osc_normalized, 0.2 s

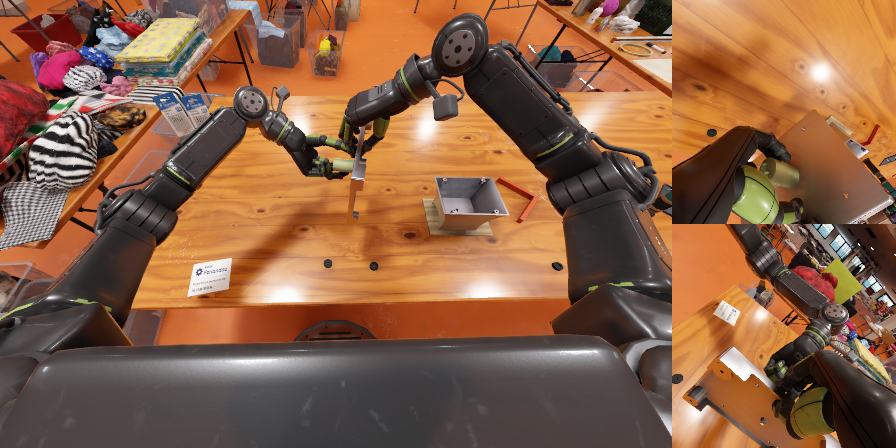R 471 -61 283, 7 8 -99, 11 99 8, 0, tips 18 44 122, 23 58 125, 5 57 125, -12 57 121, -28 56 109. L 499 -32 233, -26 -97 0, 1 0 100, 47, tips 16 -18 124, 23 -78 125, 6 -82 125, -10 -40 63, -21 -39 57. Base. Head -1 58. Camera 93 -2 604, 52 -1 -85, -2 -100 0

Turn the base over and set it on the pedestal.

[0.000, 0.000, 0.000, 0.000, 0.000, 0.000, 1.00, 0.000, 0.000, 0.000, 0.000, 0.000, 0.000, 0.000, 0.000, 0.000, -0.001, -0.017, -0.001, 0.000, 0.000, 0.000, 0.019, 0.068, 0.004, 0.000, 0.000, 0.000, 0.03, 0.000, 0.000, 0.000, 0.000, 0.007, 0.000, 0.000, 0.000, 0.000, 0.000, 0.002, 0.008, -0.002, 0.000, 0.007, 0.000, 0.000, 0.000, 0.000, 0.000]
